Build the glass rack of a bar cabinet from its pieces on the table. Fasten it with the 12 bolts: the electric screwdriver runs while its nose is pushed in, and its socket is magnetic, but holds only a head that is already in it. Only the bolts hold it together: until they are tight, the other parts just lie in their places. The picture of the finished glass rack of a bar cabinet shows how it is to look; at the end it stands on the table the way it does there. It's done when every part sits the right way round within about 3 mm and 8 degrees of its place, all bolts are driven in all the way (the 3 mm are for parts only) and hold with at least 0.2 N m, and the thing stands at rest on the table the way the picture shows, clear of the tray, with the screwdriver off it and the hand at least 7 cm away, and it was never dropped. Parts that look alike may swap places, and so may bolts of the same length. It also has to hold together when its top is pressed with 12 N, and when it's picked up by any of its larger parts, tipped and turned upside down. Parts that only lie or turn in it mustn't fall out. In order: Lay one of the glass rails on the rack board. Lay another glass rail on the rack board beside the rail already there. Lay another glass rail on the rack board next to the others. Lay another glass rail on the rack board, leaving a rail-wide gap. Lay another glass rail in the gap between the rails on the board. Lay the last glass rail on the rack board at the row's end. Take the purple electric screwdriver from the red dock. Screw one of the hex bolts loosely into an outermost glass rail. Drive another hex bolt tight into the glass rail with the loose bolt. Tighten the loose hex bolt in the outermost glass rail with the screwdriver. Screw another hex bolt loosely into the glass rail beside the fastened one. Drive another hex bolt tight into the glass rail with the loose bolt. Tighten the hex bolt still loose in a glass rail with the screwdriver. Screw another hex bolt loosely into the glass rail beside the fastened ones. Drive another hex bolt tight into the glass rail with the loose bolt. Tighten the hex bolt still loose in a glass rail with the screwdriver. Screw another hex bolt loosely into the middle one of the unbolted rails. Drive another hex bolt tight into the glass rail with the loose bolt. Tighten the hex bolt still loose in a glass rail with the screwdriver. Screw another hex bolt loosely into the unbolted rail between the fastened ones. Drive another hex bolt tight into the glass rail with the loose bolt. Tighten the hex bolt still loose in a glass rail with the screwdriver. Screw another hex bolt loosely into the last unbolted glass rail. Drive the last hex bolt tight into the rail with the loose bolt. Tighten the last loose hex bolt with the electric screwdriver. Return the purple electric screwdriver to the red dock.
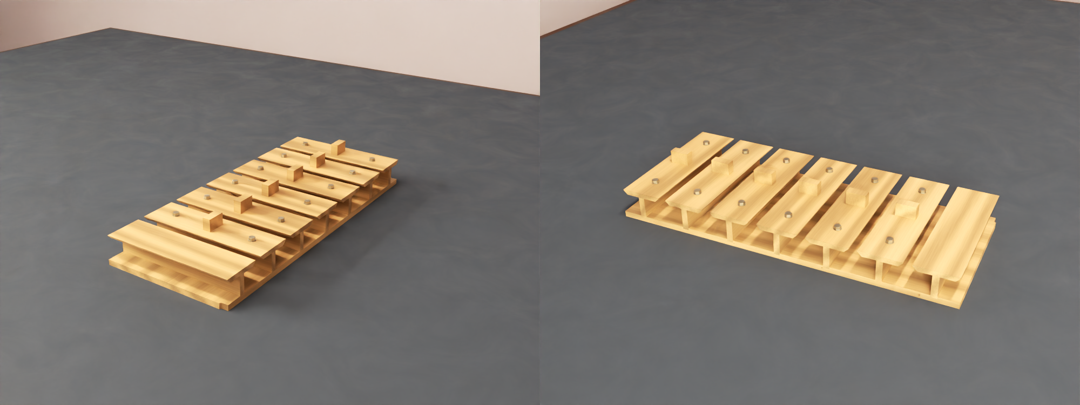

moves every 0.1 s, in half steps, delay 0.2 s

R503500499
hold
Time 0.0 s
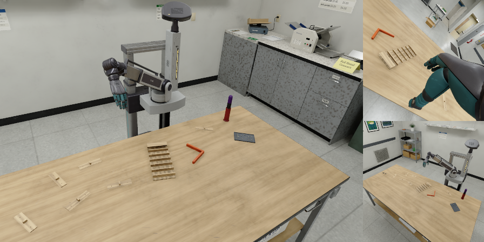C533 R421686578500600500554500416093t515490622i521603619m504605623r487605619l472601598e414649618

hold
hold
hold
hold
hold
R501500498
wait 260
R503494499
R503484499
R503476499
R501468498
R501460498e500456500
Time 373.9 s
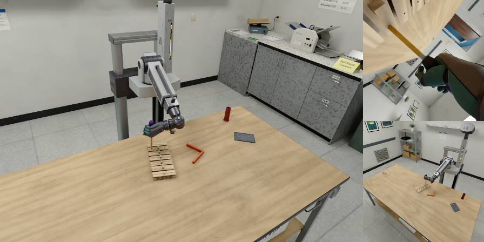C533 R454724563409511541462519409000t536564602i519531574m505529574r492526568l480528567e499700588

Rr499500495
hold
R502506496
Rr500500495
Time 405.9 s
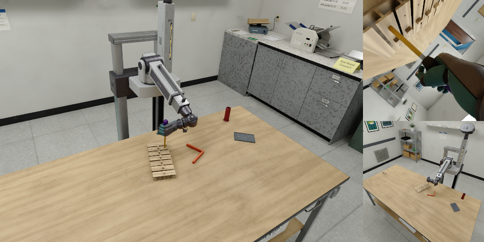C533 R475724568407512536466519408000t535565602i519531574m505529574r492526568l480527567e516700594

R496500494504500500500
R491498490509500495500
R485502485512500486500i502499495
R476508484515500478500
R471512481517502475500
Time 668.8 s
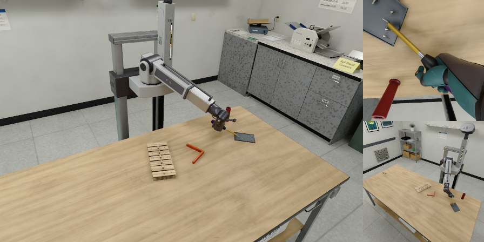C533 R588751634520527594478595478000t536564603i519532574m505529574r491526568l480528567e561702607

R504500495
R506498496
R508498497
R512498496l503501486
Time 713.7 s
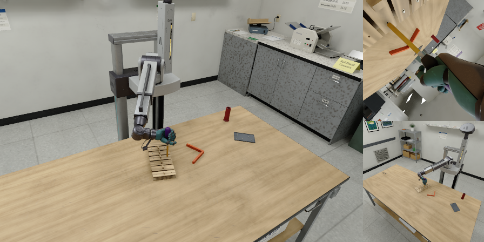C533 R508721535591510459538522590000t536565601i519531574m505529574r491526568l480528567e453699554

R501508498t498501500
R501508498r500500496
Ri501499496
R501506498
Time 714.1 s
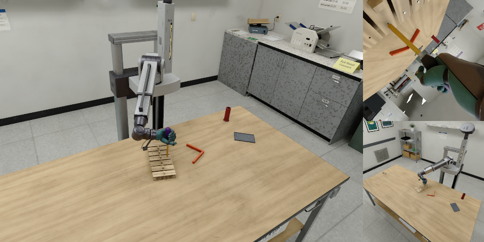C533 R508722535591510459538522590000t536564603i519531574m505529574r492526569l480528567e453700554

R501506498l502501486
Rr500500496
R500506500
R498506499i501499495
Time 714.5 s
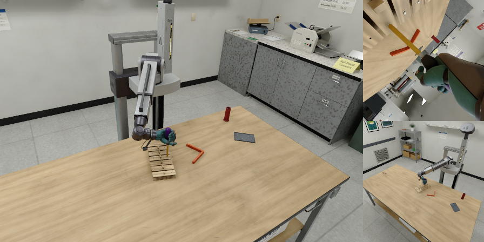C533 R508722535591511459538522590000t536564603i519531574m505529574r492526568l480528567e453700554

hold
R501506498
hold
hold
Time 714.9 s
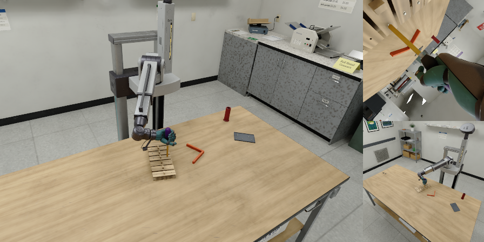C533 R508722535591510459538522590000t536564603i519531574m505529574r492526568l480528567e453700554

hold
R500506500
hold
R501506498
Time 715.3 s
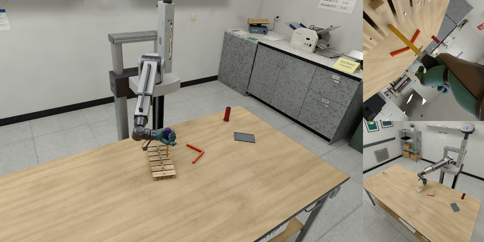C533 R508722535591510459538522590000t536564603i519531574m505529574r492526568l480528567e453700554

R501508498t498502499i500500495r499499496
hold
hold
hold
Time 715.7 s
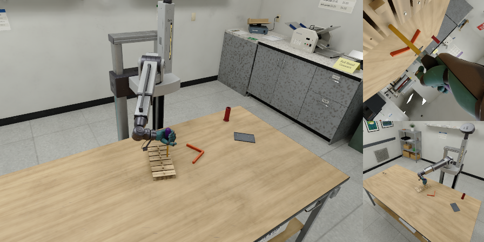C533 R508723535591511459538522590000t536564603i519532573m505529574r491526568l480527567e453700554

Rt498502498r501500497
hold
Ri501499495
Rt498502499
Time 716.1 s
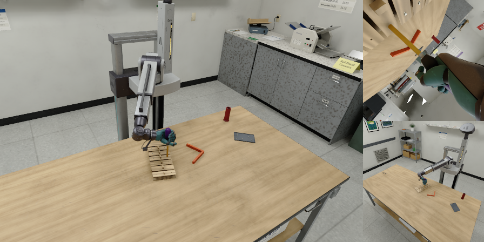C533 R508723535591511459538522590000t535564602i519532573m505529574r491526568l480527567e453700554

hold
R499506497i502499496
hold
R500508500
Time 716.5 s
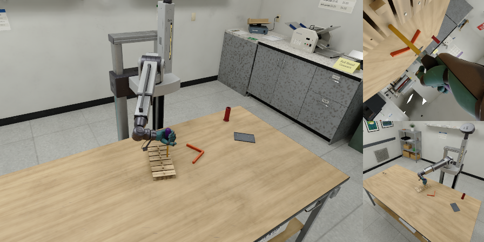C533 R508723535591511459538522590000t535565601i519532573m505529574r492526568l480527567e453700554

hold
R501506498t499501500
hold
Rt498502500
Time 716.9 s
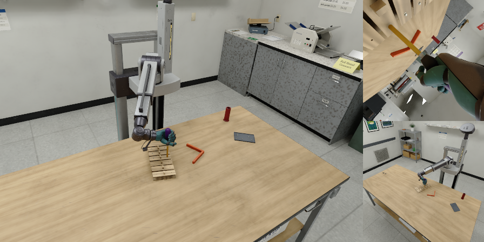C533 R508723535591510459538522590000t535565602i519531574m505529574r492526568l480527567e453700554

Ri501499495
R499508497t498501500r500500496
R499508497t498502499
Rl503501485
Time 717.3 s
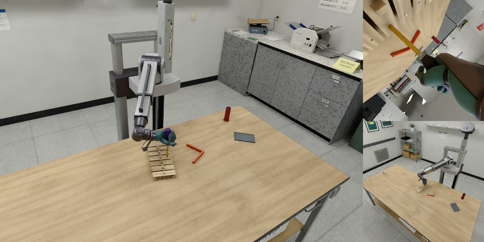C533 R508723535591511460538522590000t536564602i519532574m505529574r492526569l480528567e453701554

Rt499501499
hold
hold
hold
hold
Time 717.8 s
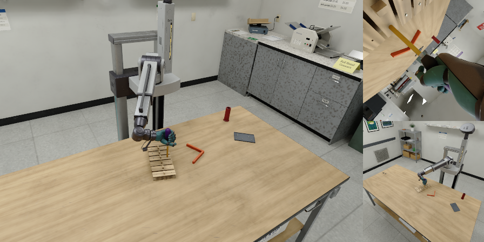C533 R508723535591511459538522590000t536564602i519531574m505529574r492526569l479528567e453701554

hold
Rr501500495
Rl502500485
hold
Rr500500495
hold
Rl503501485
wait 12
Ri500499495
Rl503501484
hold
Rt498501500
hold
Rt498502500
Rt498502499i501499495
Rt497502499
hold
Rt497502499
hold
hold
Rt498503499i502499495
hold
hold
hold
Rt497503498
hold
hold
hold
Rr500500495
hold
hold
R503504499499500502500
R506500500498500506500l502501485
R513498505494500508500t498501499
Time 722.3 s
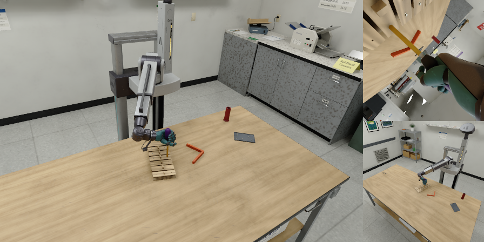C533 R508723535590512459538522590000t535565602i519532574m505529574r492526568l480528567e454700554

R522502509490500518500t499500500
R530508512487500525500i502499494
R531512513485502526500t499501500l503501485
R531514515484504528500i501499494
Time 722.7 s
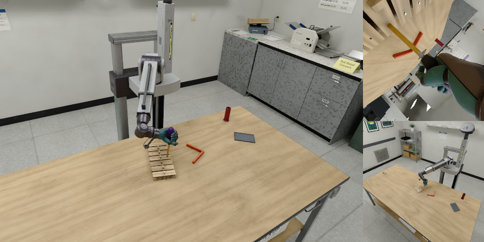C533 R513724537588520458535533588000t535564602i519531574m505529574r492526568l480528567e459695558

R527514513484504528500
R524514510487504525500
R518512508490504520500
R511506505493502512500
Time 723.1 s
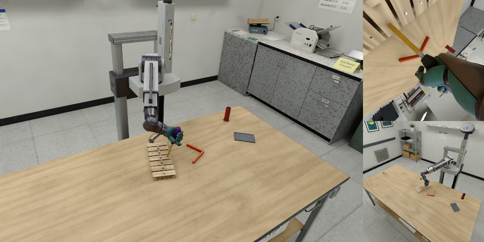C533 R518728539582532452529549582000t536564602i519531573m505529574r492526568l480528567e469689565

R506500502497502507500
R503492499
R501484498
R500484500
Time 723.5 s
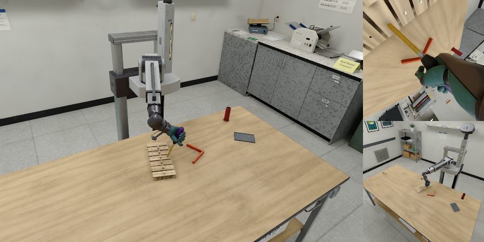C533 R520728540579535450527553580000t536564602i519531573m505529574r492526568l480528567e471687568

R500490500
hold
hold
Rt497502499
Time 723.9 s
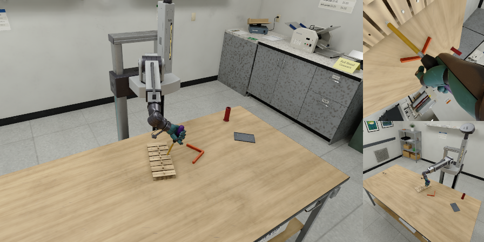C533 R520726540579535450527553580000t535564602i519531573m505529574r492526568l480528567e471685568

hold
Rl502500485
Rt497503499
hold
Ri500499495
Rt497503499
hold
hold
Rr499501495
Rt497503498i501499495
hold
Ri502499495
Rr500500495
Rl503501485
hold
hold
hold
Rt498503498
hold
hold
Rr501500495
hold
Rl502501485
hold
Rt498502499r500500495
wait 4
Rr499499495
Rt497502500
hold
Ri502498494r500500495l502501486
hold
hold
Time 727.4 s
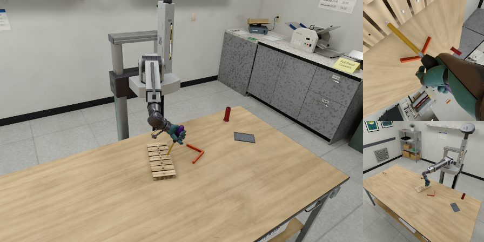C533 R520726540579535450527553580000t535565601i519531574m505529574r492526568l480527567e471685568

Rt498503498
hold
Ri502499494
hold
hold
Rt498503498
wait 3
Rt498503499
Ri501499494
R497492497r500501495
R490474494503502499500
R474464489505506493500
R446470478510514482500
R424480469513518475500t499503498
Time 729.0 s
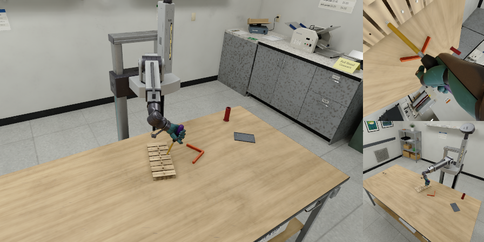C533 R518722539579534449529552580000t536565602i519531573m505529574r492526568l480528567e468682568

R415486465511520472500
R415490465510520472500t498503498l503501486
R416492463508520471500
R423496466507518473500
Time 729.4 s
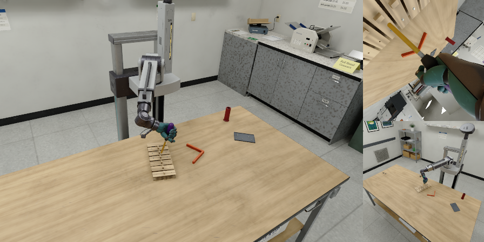C533 R502717532577524441549538579000t536565601i519531573m505529574r492526568l480528567e449687565

R441508476505512478500
R461518484501508487500l502501486
R483520493500504496500i501499495r500500495
R499516497t498502499
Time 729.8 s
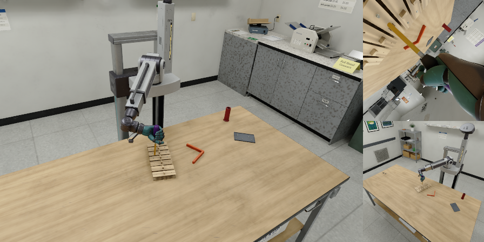C533 R486718526574512433563524574000t536566601i519531573m505529574r492526568l480528567e436695563

R503508499
hold
hold
R501500498502500501500
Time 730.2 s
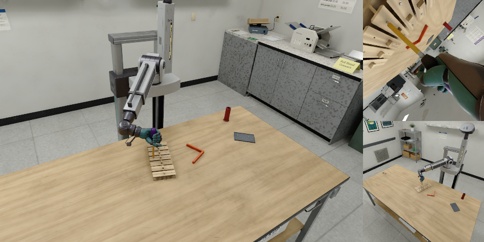C533 R485720525573511433564523573000t536565601i519531573m505529574r492526568l480528567e436697563

hold
Ri500499495
R502498501
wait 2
R501500498t498502500
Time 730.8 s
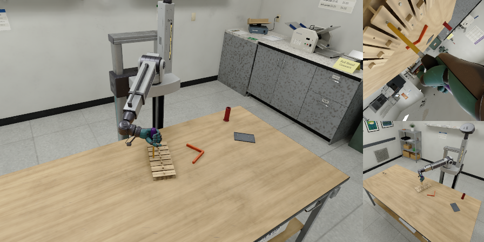C533 R485720525573511433564523573000t536565602i519531573m505529574r492526568l480528567e436697563

Ri501499495
Rl502501486
hold
Rr500499496
Rt498503498
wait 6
Rr499500495
Rt499502498
Ri502499495
hold
hold
hold
Rr500501495
hold
Ri501499495
hold
hold
Ri500499495
Rt498502500
Rr500500496
hold
hold
Ri501499496
hold
hold
hold
Rr501500495
hold
hold
Rt498503498
hold
Rr500500496
hold
Rr499500496
hold
hold
R500502500
hold
R502502501
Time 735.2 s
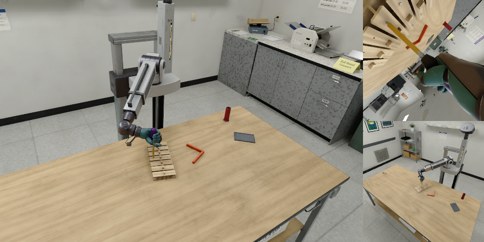C533 R485720525573511433564523573000t536565601i519531573m505529574r491526568l480528567e436698563

R502502501
R500502500l501501487
R500502500
R501502498r500500495
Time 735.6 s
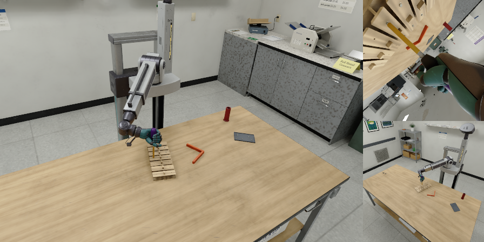C533 R485721526573511433564523573000t536565601i519531573m505529574r491526568l480528567e436698563

R501502498l502501486
R500502500
R502502501t498503499
hold
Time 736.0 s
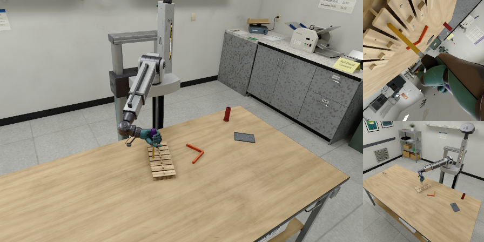C533 R485722526573511433564523573000t536565601i519531574m505529574r492526568l480528567e436698563

R501500498l502501486
hold
hold
Rt498502499
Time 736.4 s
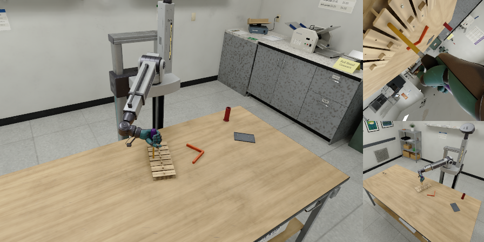C533 R485722526573511433564523573000t536565602i519531574m505529574r492526568l480528567e436699563

hold
hold
hold
hold
